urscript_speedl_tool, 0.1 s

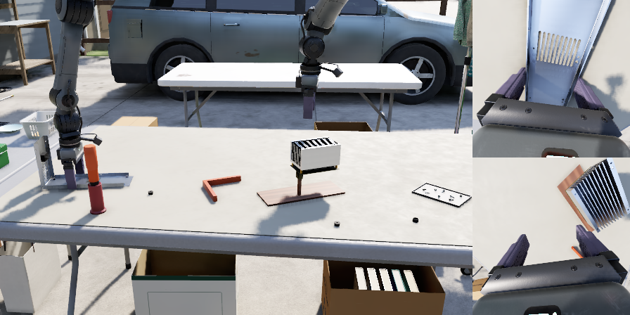R 233 408 1492, 0 100 0, -22 0 -98, 94. L -557 628 1463, 1 100 -1, 4 -1 -100, 91. Base. Camera 642, -1 36 93, 100 2 0

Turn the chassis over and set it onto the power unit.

speedl(in_tool([0.000, 0.000, 0.000, 0.00, 0.00, 0.00]), a=5) # right
rq_move(0) # right
speedl(in_tool([0.008, 0.000, -0.052, 0.00, 0.00, 0.00]), a=5) # left
rq_move(34) # left
set_base([0.000, 0.000, 0.00])
